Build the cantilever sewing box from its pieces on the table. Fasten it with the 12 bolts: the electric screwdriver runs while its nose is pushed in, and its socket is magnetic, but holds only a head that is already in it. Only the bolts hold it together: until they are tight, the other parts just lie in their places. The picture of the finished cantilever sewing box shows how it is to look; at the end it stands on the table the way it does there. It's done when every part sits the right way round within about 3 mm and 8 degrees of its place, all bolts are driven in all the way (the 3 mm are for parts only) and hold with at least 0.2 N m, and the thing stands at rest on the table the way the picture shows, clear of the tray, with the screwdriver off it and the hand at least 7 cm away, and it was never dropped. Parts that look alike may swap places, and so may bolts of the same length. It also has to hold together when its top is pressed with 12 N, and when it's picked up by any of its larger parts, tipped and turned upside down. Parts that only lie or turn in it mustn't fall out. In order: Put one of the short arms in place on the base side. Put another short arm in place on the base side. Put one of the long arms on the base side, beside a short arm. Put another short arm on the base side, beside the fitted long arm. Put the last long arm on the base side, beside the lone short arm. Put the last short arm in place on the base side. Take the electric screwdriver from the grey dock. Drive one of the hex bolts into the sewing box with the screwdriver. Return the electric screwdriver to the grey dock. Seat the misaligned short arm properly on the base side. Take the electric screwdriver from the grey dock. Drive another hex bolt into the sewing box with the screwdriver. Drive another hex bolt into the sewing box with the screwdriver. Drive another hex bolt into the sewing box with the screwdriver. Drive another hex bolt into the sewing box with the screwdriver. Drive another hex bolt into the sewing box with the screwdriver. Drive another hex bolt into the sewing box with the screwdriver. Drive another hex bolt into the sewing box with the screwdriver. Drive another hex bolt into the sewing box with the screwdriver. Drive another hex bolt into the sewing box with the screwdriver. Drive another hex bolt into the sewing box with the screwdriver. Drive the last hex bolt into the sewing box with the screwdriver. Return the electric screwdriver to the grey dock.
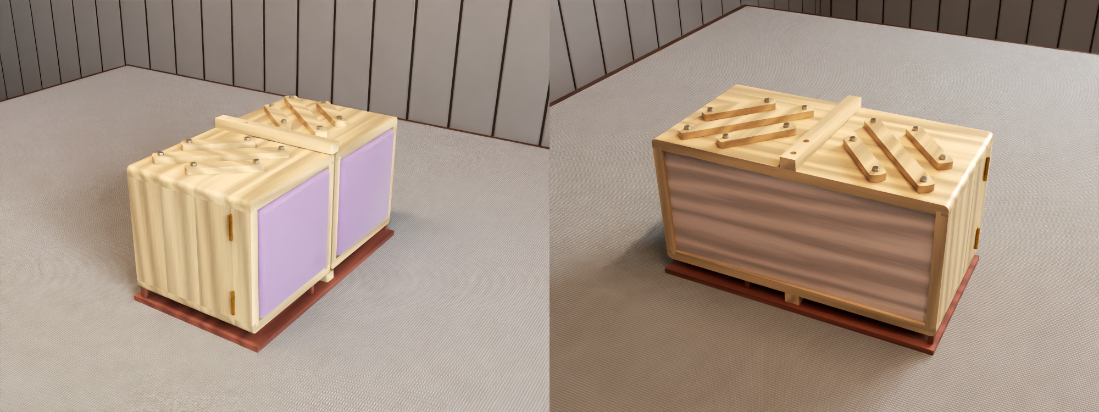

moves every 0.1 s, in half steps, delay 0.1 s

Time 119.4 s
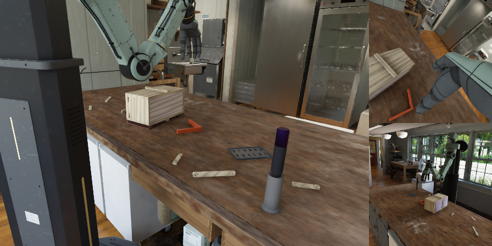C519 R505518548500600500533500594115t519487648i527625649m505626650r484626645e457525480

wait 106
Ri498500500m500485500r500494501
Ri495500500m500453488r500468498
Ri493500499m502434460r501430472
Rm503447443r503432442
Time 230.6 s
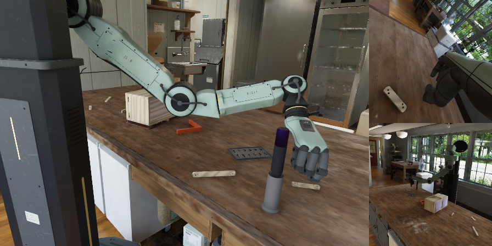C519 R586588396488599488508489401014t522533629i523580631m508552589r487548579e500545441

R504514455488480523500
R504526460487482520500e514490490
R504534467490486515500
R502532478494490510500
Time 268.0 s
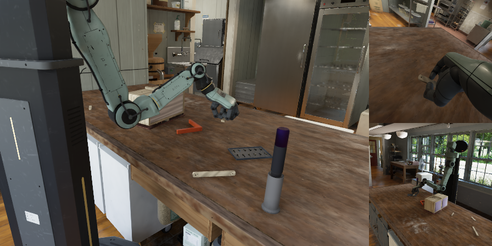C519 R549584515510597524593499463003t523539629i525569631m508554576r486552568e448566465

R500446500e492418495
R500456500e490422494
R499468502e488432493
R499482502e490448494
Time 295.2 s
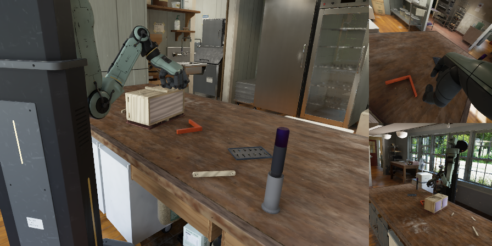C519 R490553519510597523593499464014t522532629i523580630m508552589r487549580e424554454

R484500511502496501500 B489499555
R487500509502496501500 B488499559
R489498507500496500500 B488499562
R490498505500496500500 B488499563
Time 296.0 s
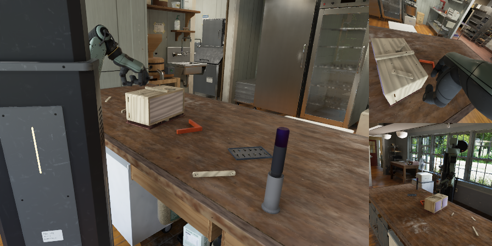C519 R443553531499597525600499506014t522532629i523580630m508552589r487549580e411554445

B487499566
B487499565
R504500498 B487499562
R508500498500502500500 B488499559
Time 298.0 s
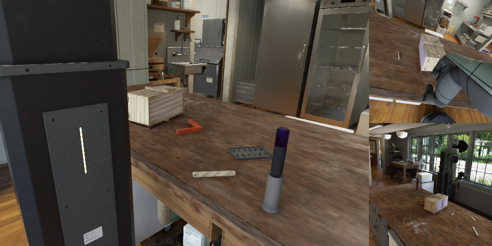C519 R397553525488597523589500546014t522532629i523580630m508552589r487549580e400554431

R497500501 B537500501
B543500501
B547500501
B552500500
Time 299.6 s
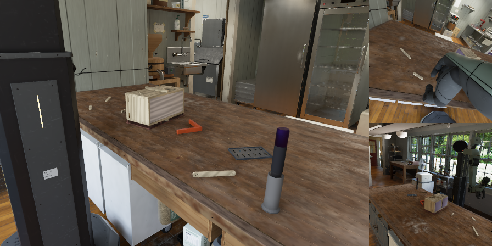C519 R331553598489597523589499545014t522532629i523580630m508552589r487549580e336554503

R503500499 B548500500
B544500500
B539500500
B533500500
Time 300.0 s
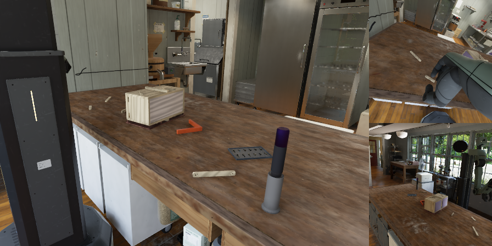C519 R318553614489597523589499545014t522532629i523580630m508552589r487549580e322554519

B527500500
B522500500
B516500500
B509500500
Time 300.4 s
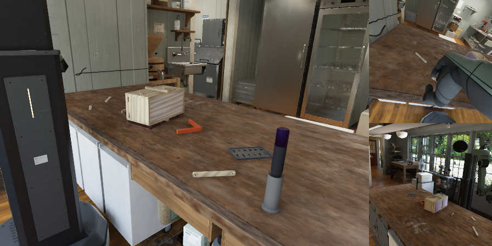C519 R310553622489597523589499545014t522532629i523580630m508552589r487549580e314554528

hold
hold
hold
hold
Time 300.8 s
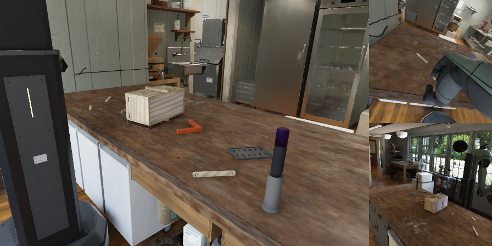C519 R309553623489597523589499546014t522532629i523580630m508552589r487549580e312554530

hold
hold
hold
hold
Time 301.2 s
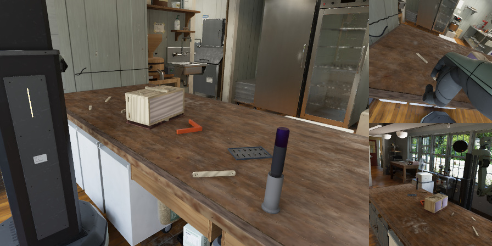C519 R309553623489597523589499545014t522532629i523580630m508552589r487549580e312554530

hold
hold
hold
hold
hold
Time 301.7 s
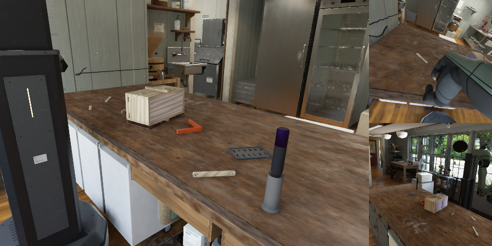C519 R309553623489597523589499545014t522532629i523580630m508552589r487549580e312554530

hold
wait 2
R503502502
R514510508500502500500
R529520518500506500500
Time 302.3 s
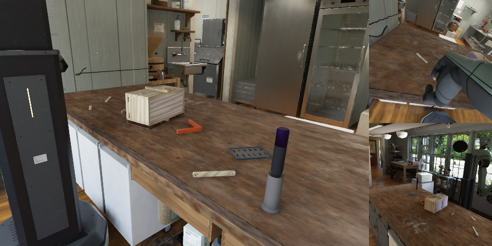C519 R310553624489597523589499545014t522532629i523580630m508552589r487549580e312554530

R550532529500510500500
R566542539500514500500
R573548546500516500500
R576552548501516498500
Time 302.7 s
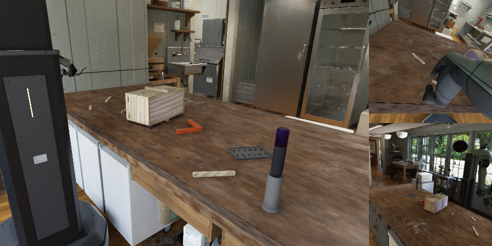C519 R322561631490597523593500538014t522532629i523580630m508552589r487549580e313554531

R577552546501514498500
R576550545503514499500
R575552547503516499500
R573554546501516498500
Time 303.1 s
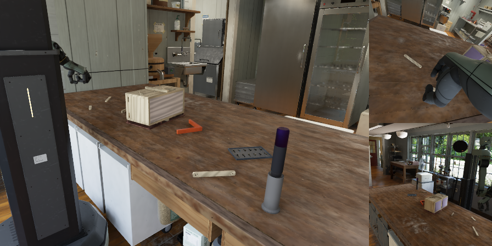C519 R339573641492597524596501527014t522532629i523580630m508552589r487549580e315553535

R575550547502516497500
R576548548502516497500
R574550548501516498500
R572550547501516498500
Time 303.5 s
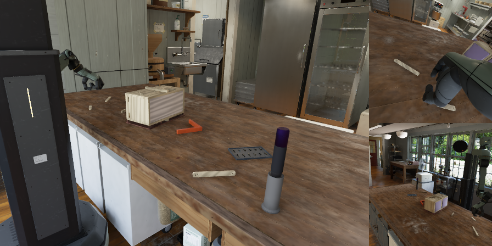C519 R356585652496597525599500516014t522532629i523580630m508552589r487549580e318552544

R570548546501514498500
R560540540501512498500
R543528529501510498500
R525514516
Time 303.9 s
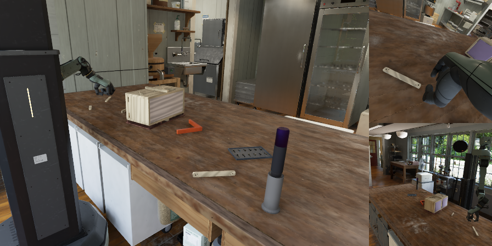C519 R370595661498597524600500506014t522532629i523580630m508552589r487549580e323548556

R510504506
R502500501503502499500
hold
hold
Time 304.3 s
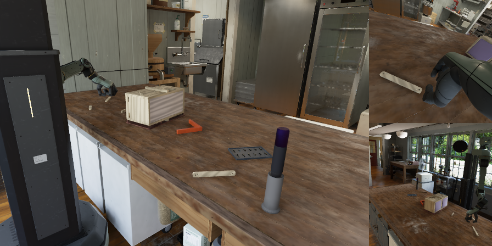C519 R372596662499597526600500504014t522532629i523580630m508552589r487549580e324546559

hold
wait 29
R501496498497500498500
R504484493490500496500
R510472487483500497500
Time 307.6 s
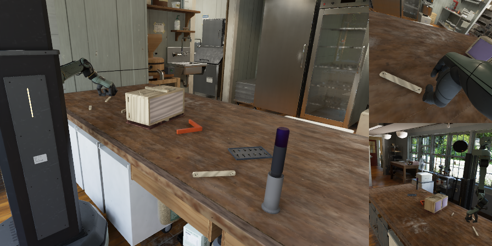C519 R372596662500597525600499504014t522532629i523580630m508552589r487549580e324546559

R519472481474500493500
R525480478468500492500
R524490477466502490500
R525496478468502492500
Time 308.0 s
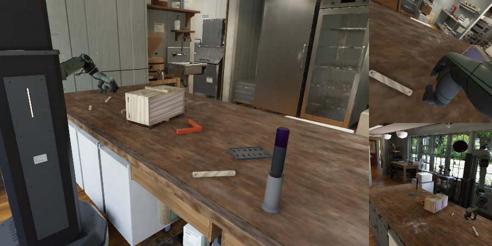C519 R376591657504600507600495505014t522532629i523580630m508552589r487549580e326544564

R525500478466502490500
R525500475466504490500
R524500477468504492500
R524504477468504492500
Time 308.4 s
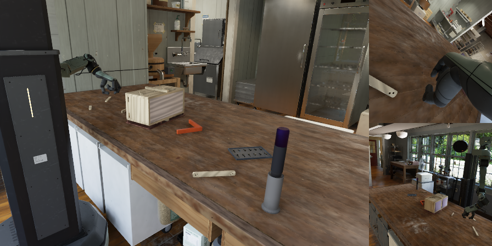C519 R382590651511598481599490504014t522532629i523580630m508552589r487549580e327539572

R525516475466504490500
R524526477469504490500
R521534482476504492500
R513534487483502497500
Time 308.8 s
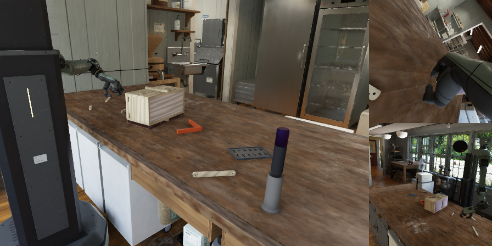C519 R388593645517589457599484504014t522532629i523580630m508552589r487549580e330533581

R505518492492500497500
R501504498498500499500
hold
hold
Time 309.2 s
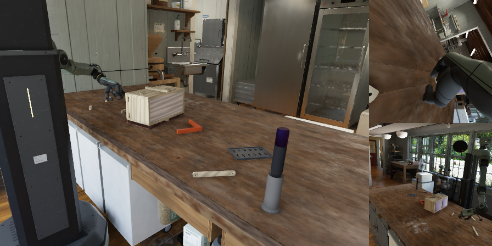C519 R390597642518585450598482505014t522532629i523580630m508552589r487549580e331529585

hold
hold
hold
hold
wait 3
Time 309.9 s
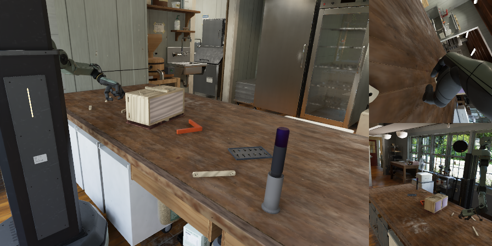C519 R390597643518585450598482505014t522532629i523580630m508552589r487549580e331529585

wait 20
R500498500
R494490506506498501500
R484482514516498505500
R475480522525496506500
R468480529531494507500
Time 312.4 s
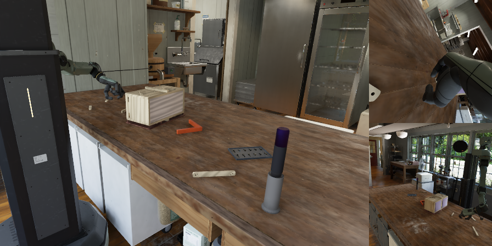C519 R388596644517588455599484505014t522532629i523580630m508552589r487549580e330531583

R465488533532496508500
R466494535532496508500
R467498534532496508500
R467500534534496510500
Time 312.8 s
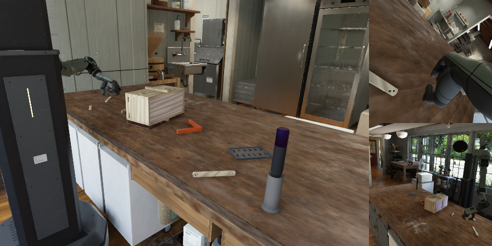C519 R381593653513597478599488505014t522532629i523580630m508552589r487549580e327537575

R467500534534496510500
R465502533533498511500
R465516533533498511500
R467532534534498510500
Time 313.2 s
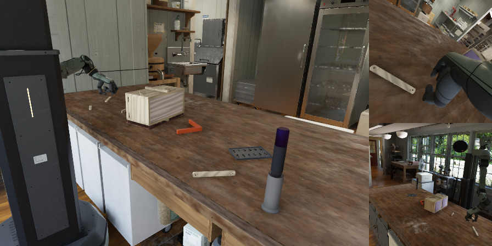C519 R373593661505600504600494505014t522532629i523580630m508552589r487549580e325542569

R474550526526500507500
R481558519518500504500
R489548510511500502500
R496528502
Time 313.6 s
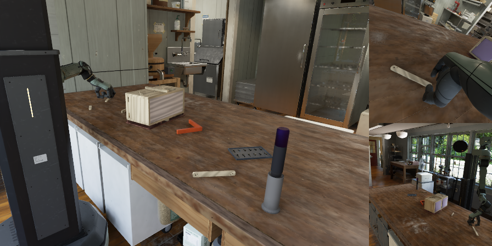C519 R367603668500597523600499505014t522532629i523580630m508552589r487549580e323544565

R501512498
R501508498
hold
hold
